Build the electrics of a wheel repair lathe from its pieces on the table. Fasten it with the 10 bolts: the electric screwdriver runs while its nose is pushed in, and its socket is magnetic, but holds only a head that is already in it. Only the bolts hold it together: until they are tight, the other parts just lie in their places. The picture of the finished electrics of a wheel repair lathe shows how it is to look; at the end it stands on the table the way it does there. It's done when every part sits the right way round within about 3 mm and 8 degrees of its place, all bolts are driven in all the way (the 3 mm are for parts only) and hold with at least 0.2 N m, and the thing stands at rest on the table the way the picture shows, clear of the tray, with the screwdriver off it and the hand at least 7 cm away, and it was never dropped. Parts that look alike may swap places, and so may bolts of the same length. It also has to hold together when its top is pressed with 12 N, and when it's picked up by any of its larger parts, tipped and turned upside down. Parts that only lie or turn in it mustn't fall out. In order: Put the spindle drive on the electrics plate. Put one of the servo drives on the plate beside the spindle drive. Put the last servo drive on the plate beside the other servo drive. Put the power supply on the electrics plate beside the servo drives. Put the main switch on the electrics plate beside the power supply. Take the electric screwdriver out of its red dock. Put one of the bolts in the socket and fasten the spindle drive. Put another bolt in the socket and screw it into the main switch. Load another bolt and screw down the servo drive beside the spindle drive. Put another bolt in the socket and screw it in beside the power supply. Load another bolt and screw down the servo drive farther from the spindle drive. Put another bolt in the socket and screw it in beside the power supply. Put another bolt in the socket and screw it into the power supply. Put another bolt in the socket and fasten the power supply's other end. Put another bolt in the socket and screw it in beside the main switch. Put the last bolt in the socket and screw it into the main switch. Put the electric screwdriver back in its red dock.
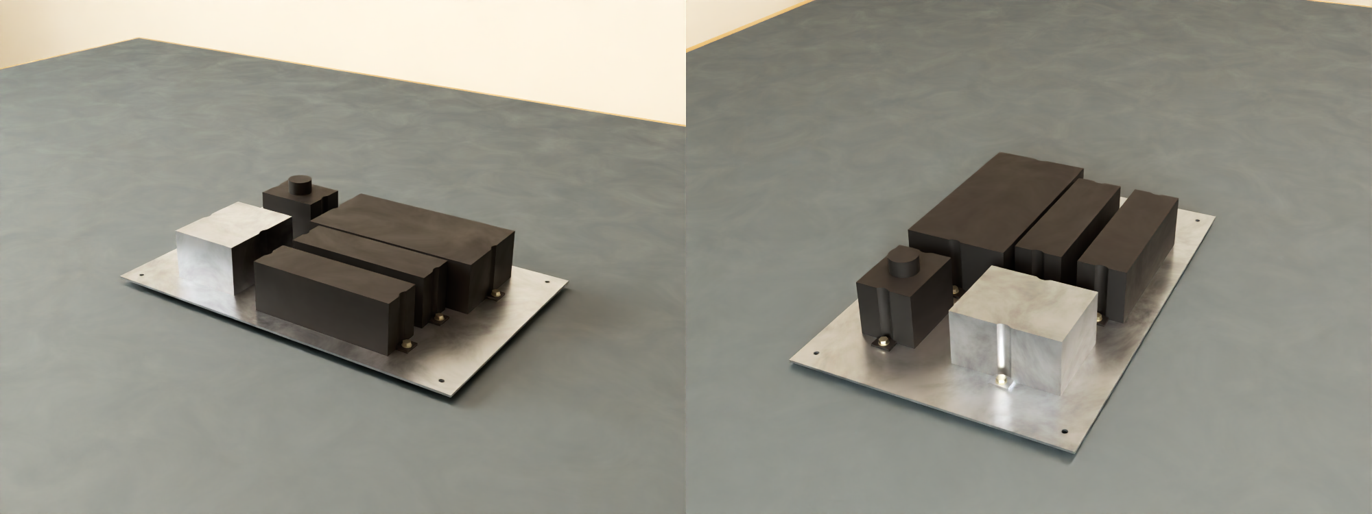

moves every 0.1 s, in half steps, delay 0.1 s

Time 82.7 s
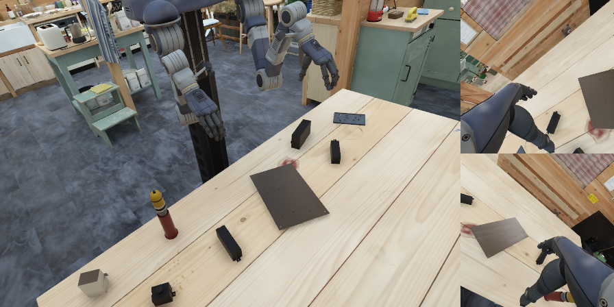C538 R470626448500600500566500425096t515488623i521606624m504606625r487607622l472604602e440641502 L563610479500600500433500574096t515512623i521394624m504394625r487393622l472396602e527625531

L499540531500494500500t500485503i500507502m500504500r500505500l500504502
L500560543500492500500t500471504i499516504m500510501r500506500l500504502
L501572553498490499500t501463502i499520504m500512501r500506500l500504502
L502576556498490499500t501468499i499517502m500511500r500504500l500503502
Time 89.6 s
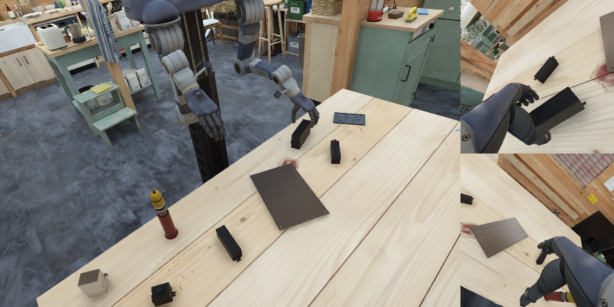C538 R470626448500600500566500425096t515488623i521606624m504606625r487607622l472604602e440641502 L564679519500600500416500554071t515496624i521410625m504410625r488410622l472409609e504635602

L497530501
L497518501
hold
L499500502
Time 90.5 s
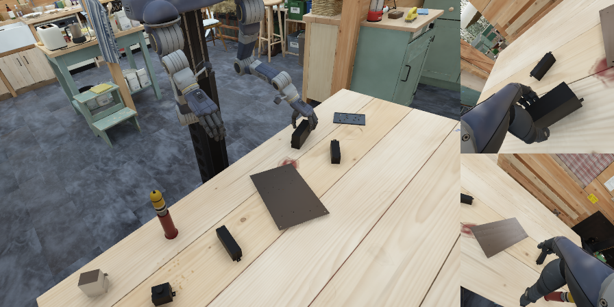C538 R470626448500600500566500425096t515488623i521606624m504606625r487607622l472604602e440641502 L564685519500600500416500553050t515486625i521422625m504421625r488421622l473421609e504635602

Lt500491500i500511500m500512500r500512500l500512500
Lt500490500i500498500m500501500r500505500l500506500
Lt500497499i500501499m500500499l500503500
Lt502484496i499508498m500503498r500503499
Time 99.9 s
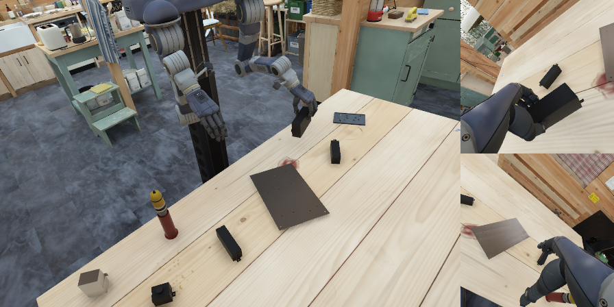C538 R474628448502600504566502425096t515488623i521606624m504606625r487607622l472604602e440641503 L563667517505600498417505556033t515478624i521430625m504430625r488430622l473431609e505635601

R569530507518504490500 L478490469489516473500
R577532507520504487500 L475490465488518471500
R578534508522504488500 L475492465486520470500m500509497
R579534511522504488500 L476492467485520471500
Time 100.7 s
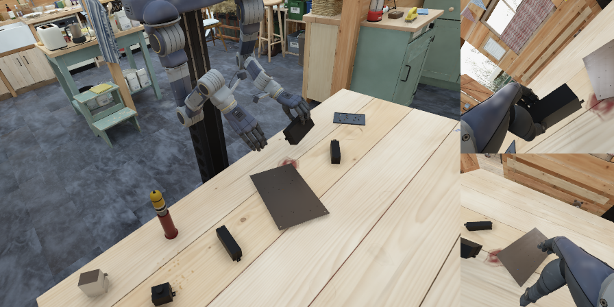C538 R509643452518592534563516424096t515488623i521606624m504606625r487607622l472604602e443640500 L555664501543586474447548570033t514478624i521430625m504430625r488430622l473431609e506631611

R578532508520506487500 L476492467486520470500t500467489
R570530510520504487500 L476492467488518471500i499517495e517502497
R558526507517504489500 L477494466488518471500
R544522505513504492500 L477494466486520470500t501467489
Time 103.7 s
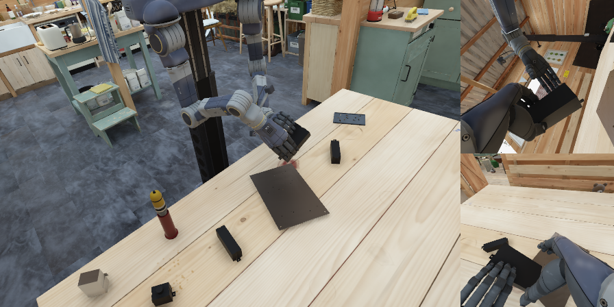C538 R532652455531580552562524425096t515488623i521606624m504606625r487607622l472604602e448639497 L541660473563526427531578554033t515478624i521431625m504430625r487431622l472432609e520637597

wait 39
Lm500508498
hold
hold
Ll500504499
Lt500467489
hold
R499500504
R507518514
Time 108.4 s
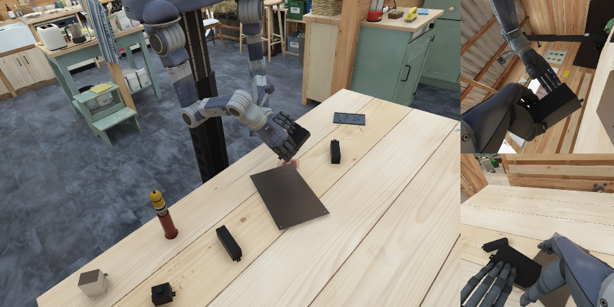C538 R532652455531580552562524425096t515488623i521606624m504606625r487607622l472604602e448639497 L541660473563526427531578554033t515479624i521431625m504431625r487431622l472433609e520637597

R517538528498498499500
R518542531497496498500
R514536526
R510530521
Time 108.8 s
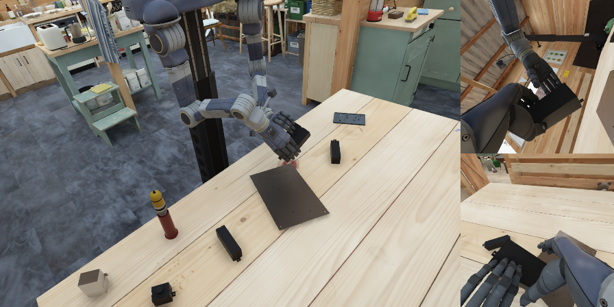C538 R535660460530580551564523426096t515488623i521606624m504606625r487607622l472604602e445640500 L541660473563526427531578554033t515479624i521431625m503431625r487431622l472433609e520637597

R508524517
R502514511
R499504504
R499498502
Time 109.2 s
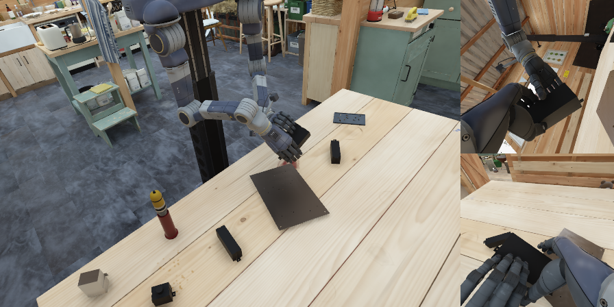C538 R537665463530580551564523426096t515488623i521606624m504606625r487607622l472604602e443640501 L541660473563526427531578554033t515479624i521431625m503431625r487431622l472433609e520637597

Rt500503501i500497501m500497500r500497500l500498501 Lt499467489
Rt500511501i500489501m500488500r500488500l500491504 Ll501503499
Rt500512501i500489501m500488500r500488500
Rt500512500i500488500m500488500r500489500
Rt500511500i500489500m500488500r500488500l501493503 Ll501502500
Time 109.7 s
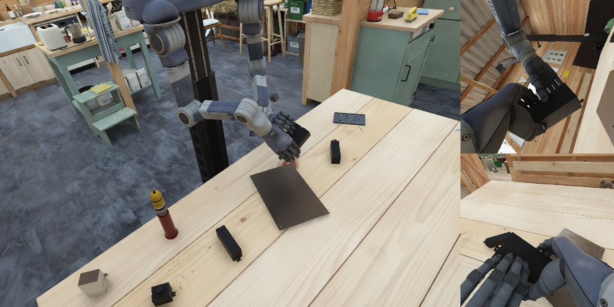C538 R537664463530580551564523426080t515499625i521594626m504595625r488595622l472596606e443640501 L541660473563526427531578554033t515479624i521431625m503431625r487431622l472433609e520637597

Rt500512500i500489500m500488500r500488500l501488503
Rt500504500i500499500m500500499r500496500l500493502 Lm501508497
Rt500517500i500495501m500499500l500498501
Rt501531497i500489500m500496499r500498500
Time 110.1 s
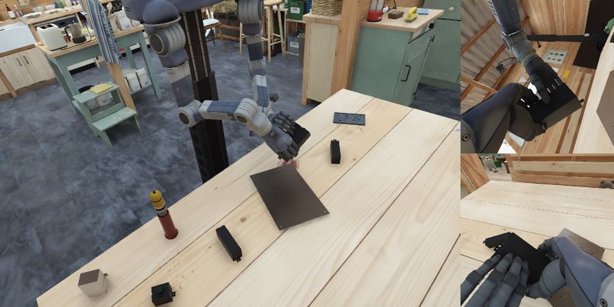C538 R537664463530580551563523426070t515504624i521588626m504588625r487587622l472587609e443640501 L541660473563526427531578554033t514479624i521431625m504431625r487431622l472432609e520637597

Rt502537494i500483499m500492499r500496500 Ll500502500
Rt502535495m500491499
Rt502535494i499481499m500489499l500497501
Ll501503499
Rl500498500
Rr501495500l500499500
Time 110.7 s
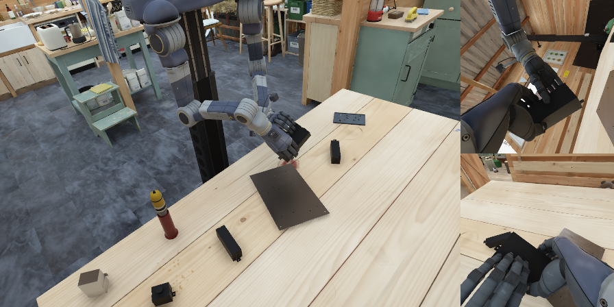C538 R537664463530580551564523426067t515507625i520588626m503589625r487589622l472587610e443640501 L541660473563526427531578554033t514479624i521431625m504430625r487431622l472432609e520637597

Rm501490499 Lt500467489l500502500
Rl500498500
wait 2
Rt501536494l500497501 Lt500478494i500511497m500505498r500502500
Lt500495499i500503499m500501499r500501500l500501500
Lt500501500i500499500m500499500r500499500l500499500
Rl500498500 Lt500502500i500497500m500497500r500497500l500497500
Lt500502499i500496500m500496500r500496500l500495500
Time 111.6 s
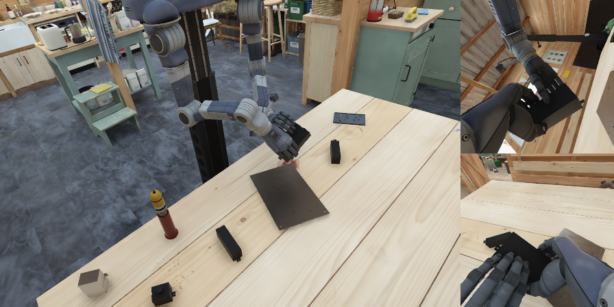C538 R537665463530580551564523426067t515507625i520588626m504589625r488589622l472587609e443640501 L541660473563526427531578554037t515482625i521430625m504430625r487430622l472431609e520637597

Ri500481499 Lt500504499i500494500m500494500r500494500l500492500
Rl501497501 Lt500510499i500488500m500488500r500488500l500487500
Lt500510500i500490500m500490500l501490500
Lt500505500
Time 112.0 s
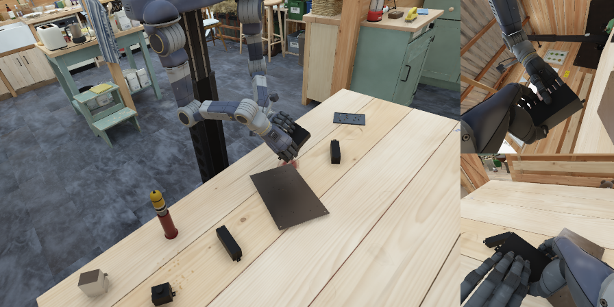C538 R537665463530581551563523426067t515507625i521588626m504589625r488589622l472587609e443640501 L541660473563526427531578554054t515489624i521420625m504420625r487420622l472419609e520637597

Rl500498500 Lt500500501l500496500
hold
L499500502t500498500
Rl500497501
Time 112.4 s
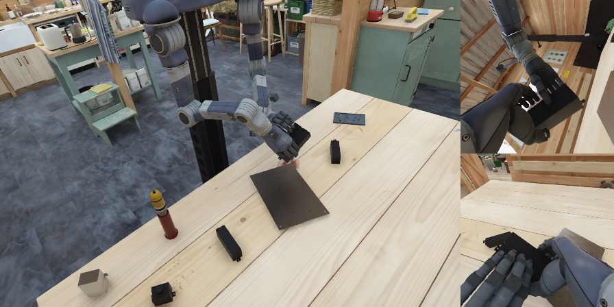C538 R537665463530581551563523426067t515507625i521588626m504589625r488589622l472587609e443640501 L541660473563526427531578554060t515491625i521416625m504416625r487416622l473414609e520637597

Rt500535494
hold
hold
Rl500498500
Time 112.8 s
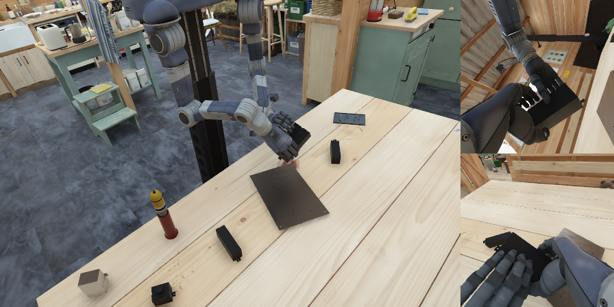C538 R537665463530581551563523426067t515507625i521588626m504589625r488589622l472587609e443640501 L541660473563526427531578554059t515490624i521416625m504416625r487416622l473414609e520637597

hold
hold
Rl500497501
hold
hold
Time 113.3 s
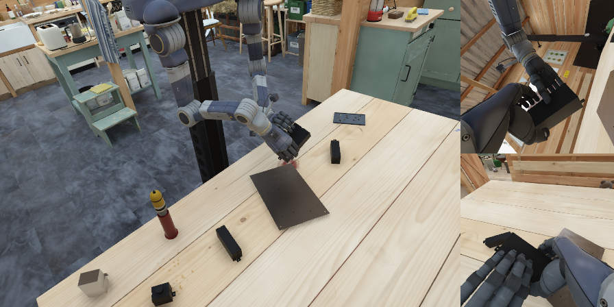C538 R537665463530581551563523426067t515507625i521588626m504589625r488589622l472587609e443640501 L541660473563526427531578554059t515490624i521416625m504416625r487416622l473414609e520637597

hold
Rr500495500
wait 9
L497498505
Rt500535493 L481494521
L467486540
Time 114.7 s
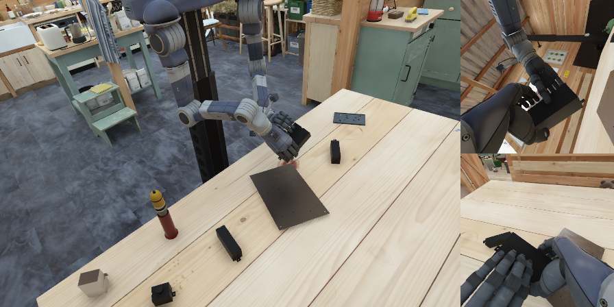C538 R537665463530581551563523426067t515507625i521588626m504589625r487589622l472587609e443640501 L540660474563526427531578554059t515490624i521416625m504416625r487416622l473414609e521636599

R499498497498496499500 L472476544499496502500
R502498489494490498500 L484470535497492505500
R505500477489482498500 L501470517494486513500
R507504467484472499500 L517472499492480519500
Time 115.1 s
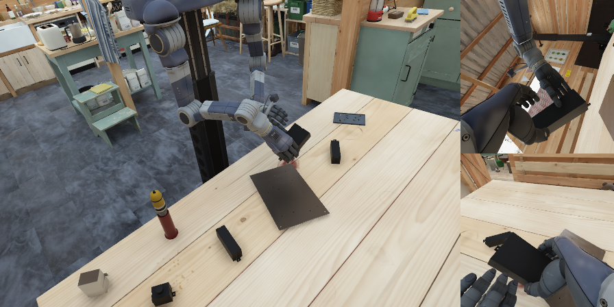C538 R537665461528582550568520429066t515507624i521588626m504589625r487589622l472587609e446640499 L535655482565527429526580554059t515490624i521416625m504416625r487416622l473414609e521634605

R509506461482468498500 L529472488490474522500
R508506462482468498500 L537470484489474524500
R507504464482468498500 L541470481487474523500
R506504466481468497500 L541470481487474523500
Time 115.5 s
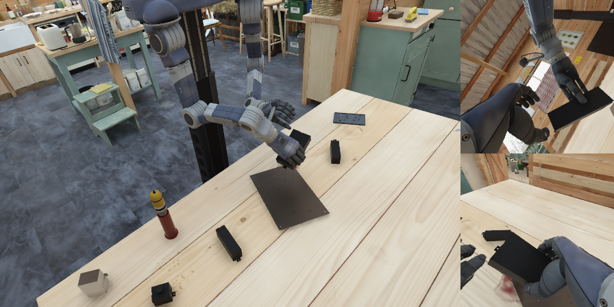C538 R539667453517588544583512445066t515507624i521588626m504589625r487589622l472587609e452638492 L543649479572534439501586550059t515490624i521416625m504416625r487416622l473414609e517636599

R507504464481468497500 L545468482489476524500
R507506464482468498500 L550464482491476525500
R507506464482468498500 L553464485490478527500
R505506463481468497500 L555466486487480527500
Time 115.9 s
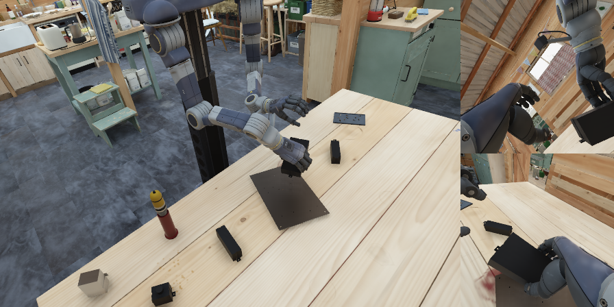C538 R541669444509593535594504466066t515507624i521588626m504589625r487589622l472587609e457635485 L554643475575544450476588541059t515490624i521416625m504416625r487416622l473414609e515639590

R504504464479468499500 L554468487488478526500
R504504464481468500500i501481499 L550466490490478527500
R506504466482468498500 L555462488489482528500
R506504466482468498500 L563456488488486530500
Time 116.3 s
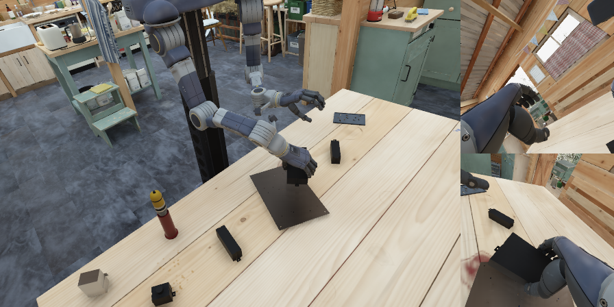C538 R542672435502597522600500491067t515507624i521588626m504589625r487589622l472587609e462631478 L566636472571555457452583528059t515490624i521416625m504416625r487416622l473414609e515640580

R507504467482468498500 L564450487486488532500
R507504467482468498500 L564446487486490532500
R504502472482472498500 L567442489488496530500
R504500476487478498500 L567434493490504527500
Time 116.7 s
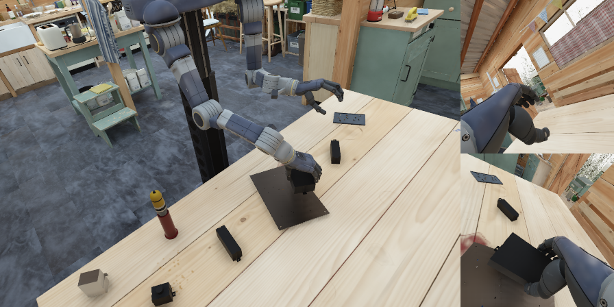C538 R544674427500600509599499515067t515507624i522588626m504589625r487589622l472587609e466626470 L580626469560567457432571516059t515490624i521416625m504416625r487416622l473414609e516640566

R502500482491484499500 L562428497494510524500
R500498488494488498500 L555426503497516522500
R500498493494492498500i499481499 L548428515503522517500
R501498496496494499500 L539436528511528512500
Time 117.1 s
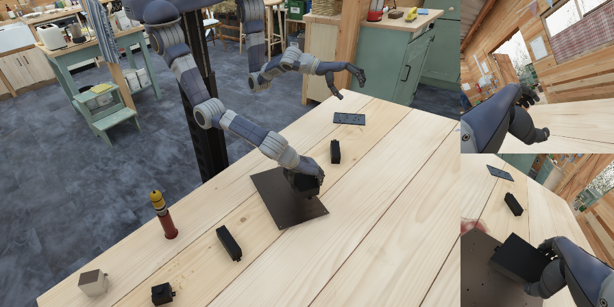C538 R544674423500600502596499527067t515507624i522588626m504589625r487589622l472587609e467623467 L593611468543575450421558520059t515490624i521416625m504416625r487416622l473414609e522637553

L524454540517530507500
R500494500500498500500r501495500 L511474545521530504500
L500490550524528504500
Rl499498501 L495500554527526503500
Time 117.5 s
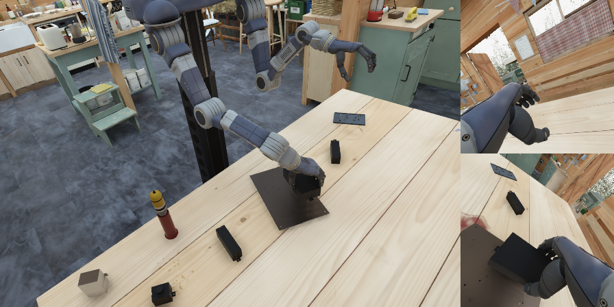C538 R545675422500600501596499529066t515507624i521588626m504589625r488589622l472587609e468622467 L597603477528584453425550544059t515490624i521416625m504416625r487416622l473414609e531634548

R498496503500500500500t501535494 L491510558527524503500
L486518562528522504500
Rl500498500 L482522567529520507500
Rl500499500 L479526572529520510500
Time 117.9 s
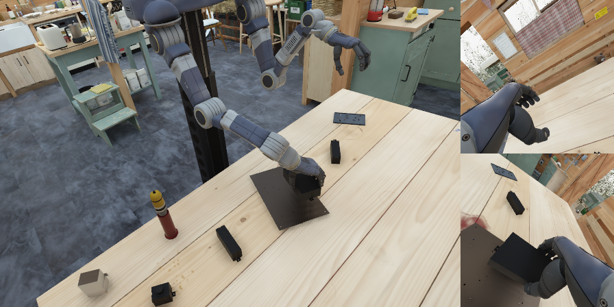C538 R545675422500600501596499529067t515507624i521588626m504589625r488589622l472588609e468622467 L595607490518593468434536566059t515490624i521416625m504416625r487416622l473414609e536633548

L479532577530518512500
Rr500495500l500498501 L479536577530516512500
L478532570526514512500
L480528556521510511500
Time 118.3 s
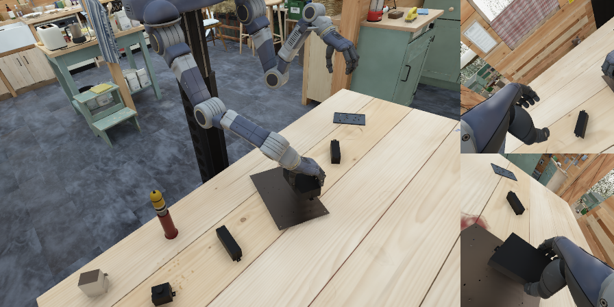C538 R545675422500600501596500529067t515507624i521588626m504589625r488589622l472588609e468622467 L590614507508599487442515580059t515490624i521416625m504416625r487416622l473414609e538633551

Rl499499500 L484520542516508508500
L486512532511506505500
L492508523508504503500
Rl500498500 L495506516505502503500
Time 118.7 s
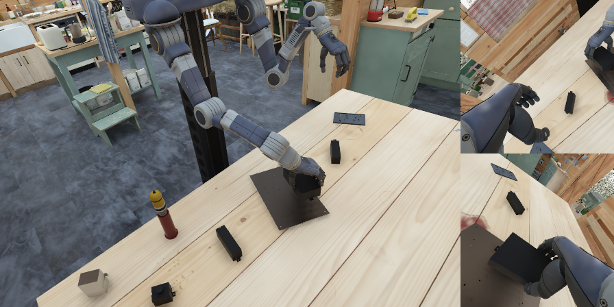C538 R545675422500600501596500529067t515507624i521588626m504589625r488589622l472588609e468622467 L587618516502600497446504584059t515490624i521416625m504416625r487416622l473414609e539633553

L496502509503502502500e508500505
L496500507
Rl500497501 L497500505502500501500e506500509
hold
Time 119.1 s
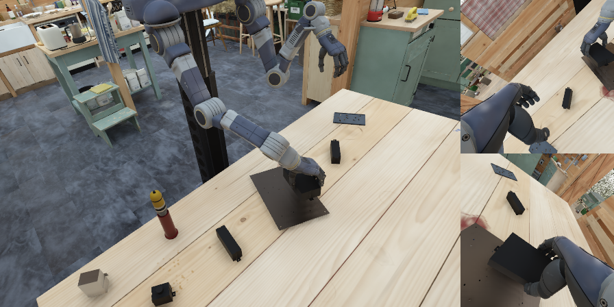C538 R545675422500600501596500529067t515507624i521588626m504589625r488589622l472588609e468622467 L586619517501600499447501585059t515490624i521416625m504416625r487416622l473414609e540633554

hold
Rl500498500
hold
L497498501
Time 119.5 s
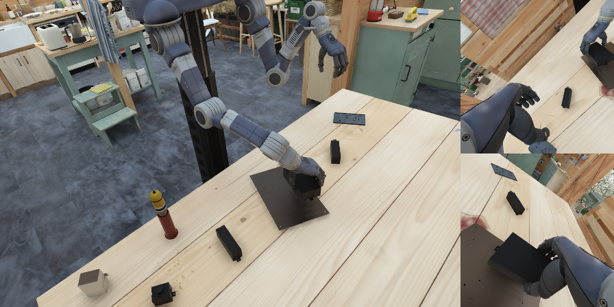C538 R545675422500600501596500529067t515507624i521588626m504589625r488589622l472587609e468622467 L586619518500600500447500585059t515490624i521416625m504416625r487416622l473414609e540633555

Rl500497501
hold
hold
hold
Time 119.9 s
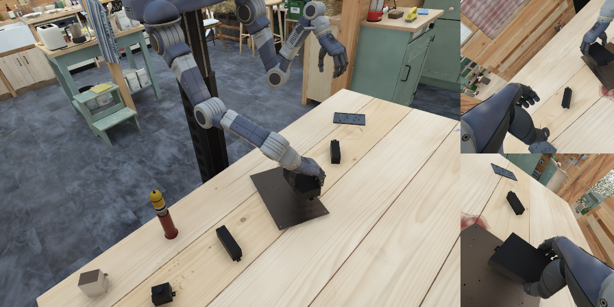C538 R545675422500600501596500529067t515507624i521588626m504589625r488589622l472587609e468622467 L586619517500600500447500585059t515490624i521416625m504416625r487416622l473414609e540633555

Rt500535494l500498500
hold
hold
Rl499497501
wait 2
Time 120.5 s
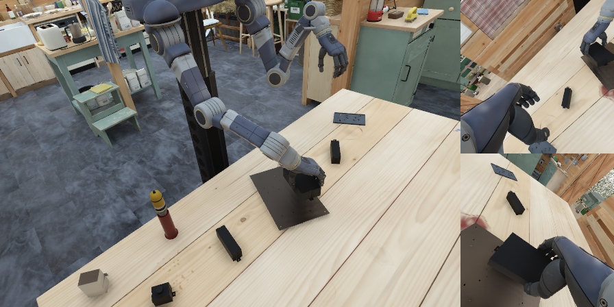C538 R545675422500600501596500529067t515507624i521588626m504589625r488589622l472587609e468622467 L586619517500600500447500585059t515490624i521416625m504416625r487416622l473414609e540633555

Rl500497501
hold
Rl500498500
hold
hold
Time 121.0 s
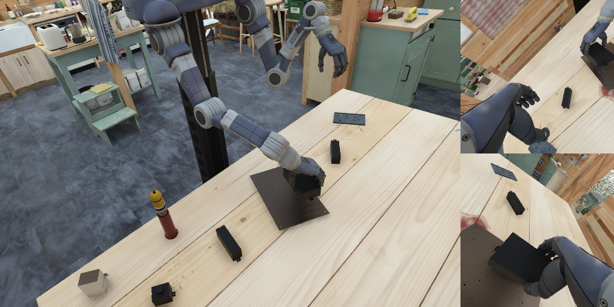C538 R545675422500600501596500529067t515507624i521588626m504589625r488589622l472587609e468622467 L586619517500600500447500585059t515490624i521416625m504416625r487416622l473414609e540633555

Rl500497501
hold
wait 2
Rl500498500
hold
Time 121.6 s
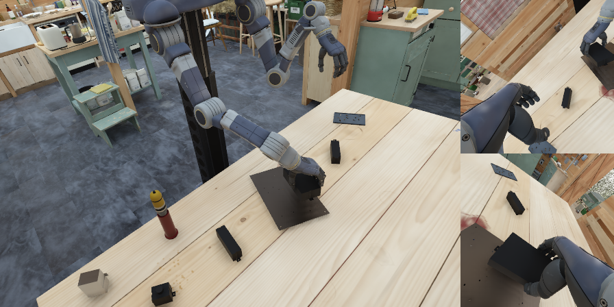C538 R545675422500600501596500529067t515507624i521588626m504589625r488589622l472587609e468622467 L586619517500600500447500585059t515490624i521416625m504416625r487416622l473414609e540633555

hold
Rl500497501
hold
hold
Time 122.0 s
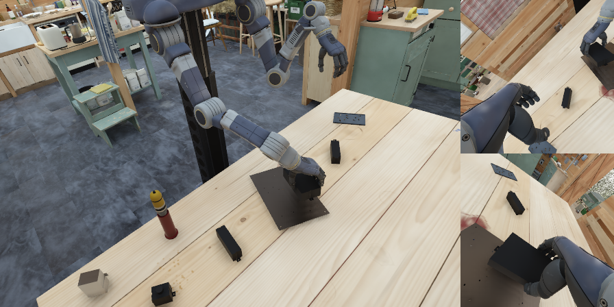C538 R545675422500600501596500529067t515507624i521588626m504589625r488589622l472587609e468622467 L586619517500600500447500585059t515490624i521416625m504416625r487416622l473414609e540633555

Rt499535494
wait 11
R497498501
R497510498503500499500
R497524498504498501500
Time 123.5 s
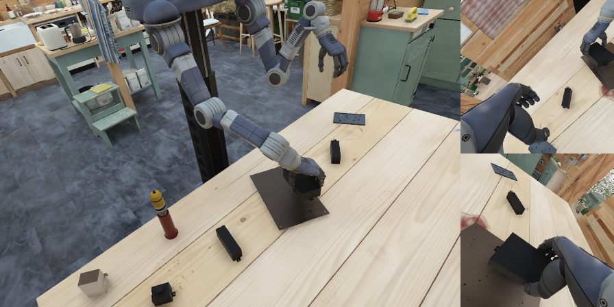C538 R545676422500600501596499529067t515507624i521588626m504589625r488589622l472587609e468622466 L586619517500600500447500585059t515490624i521416625m504416625r487416622l473414609e540633555

R498530499
R498530499
R496528502t500535494
R496520502
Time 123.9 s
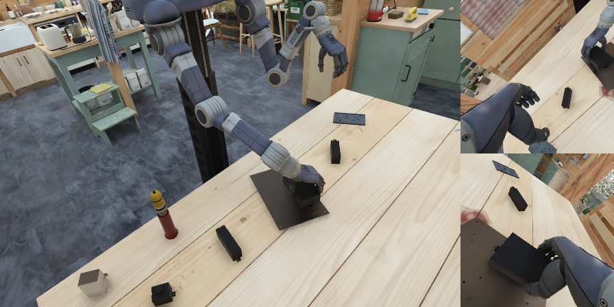C538 R544684421500600503595499530066t515507624i521588626m504589625r488589622l472587609e469620465 L586619517500600500447500585059t515490624i521416625m504416625r487416622l473414609e540633555

R499512502
R499506502
R499504502
R496502502
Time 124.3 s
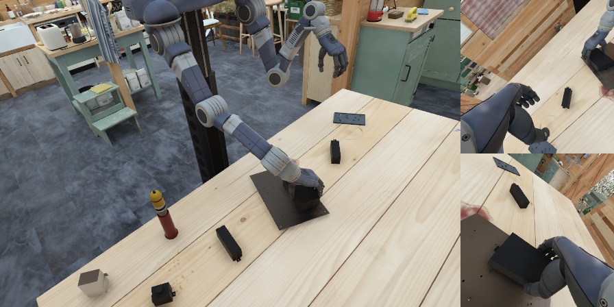C538 R545686421500600502595499530066t515507624i521588626m504589625r488589622l472587609e470619465 L586619517500600500447500585059t515490624i521416625m504416625r487416622l473414609e540633555

hold
R498498503
hold
hold
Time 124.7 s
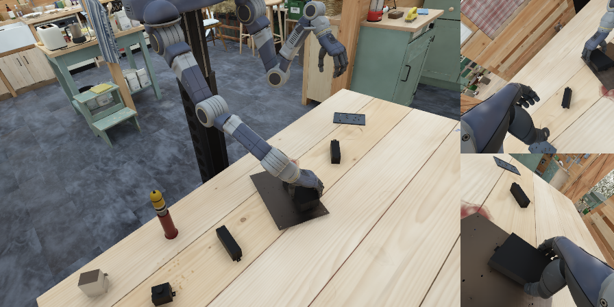C538 R545687422500600502595499530066t515507624i521588626m504589625r488589622l472587609e470619465 L586619517500600500447500585059t515490624i521416625m504416625r487416622l473414609e540633555

hold
R497494501
hold
hold
Ri500482499
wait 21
Rt501535494
hold
hold
hold
hold
hold
Rm500490500
hold
hold
Rm500490499l500498500
hold
Rt500536494
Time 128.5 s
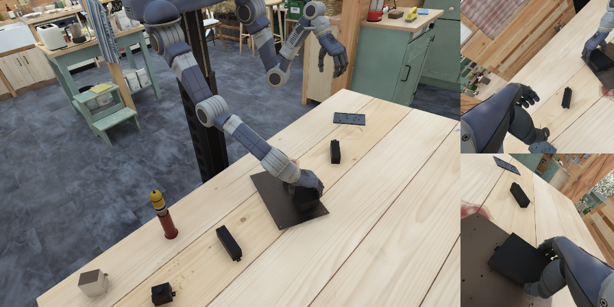C538 R544687421500600502595499530066t515507624i521588626m504589626r488589622l472587609e470619464 L586619517500600500447500585059t515490624i521416625m504416625r487416622l473414609e540633555

Rl499497501
hold
Rl500497501
R498498503502502501500
